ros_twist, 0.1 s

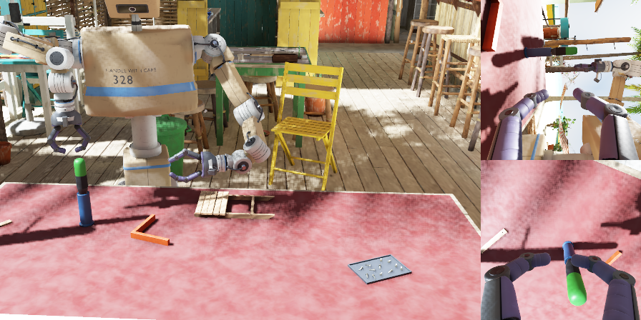R 348 -249 220, 1 0 -100, 0 100 0, 27, tips 0 -22 130, 0 21 130. L 377 78 155, 0 -100 -1, 0 -1 100, 36, tips 0 26 146, 0 -26 146. Base. Camera 1995 -33 828, -91 19 -37, 21 98 0

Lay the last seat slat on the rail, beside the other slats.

right_twist: {linear: {x: 0.000, y: 0.000, z: 0.000}, angular: {x: 0.00, y: 0.00, z: 0.00}}
right_gripper: {position: 0.027}
right_thumb: {thumb_x: 0.000, thumb_y: 0.000, thumb_z: 0.000}
right_index: {index_x: 0.000, index_y: 0.000, index_z: 0.000}
left_twist: {linear: {x: 0.000, y: 0.000, z: 0.000}, angular: {x: 0.00, y: 0.00, z: 0.00}}
left_gripper: {position: 0.036}
left_thumb: {thumb_x: 0.000, thumb_y: 0.000, thumb_z: 0.000}
left_index: {index_x: 0.000, index_y: 0.000, index_z: 0.000}
cmd_vel: {linear: {x: -0.003, y: -0.029}, angular: {z: 0.00}}
